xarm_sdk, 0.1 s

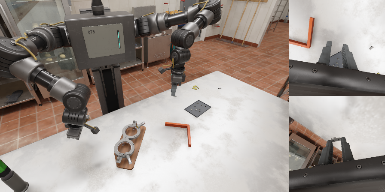R 442 -240 76, -46 -16 -87, 82 -44 -36, 20. L 429 284 156, 0 -8 -100, -88 47 -4, 25. Base. Camera 1018 -119 642, -75 29 -59, 38 93 -2
right.set_servo_cartesian([441.8, -239.8, 75.8, -157.7, 19.8, 69.5])
right.set_gripper_position(153)
left.set_servo_cartesian([429.4, 283.6, 155.9, -177.9, -4.1, -118.5])
left.set_gripper_position(193)
base.move(0.0, 0.0, 0.0)

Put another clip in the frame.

right.set_servo_cartesian([432.1, -189.5, 99.9, -143.7, 5.8, 67.8])
right.set_gripper_position(109)
left.set_servo_cartesian([423.2, 246.4, 164.3, -171.6, -15.0, -119.7])
base.move(-0.1, 0.0, 0.0)
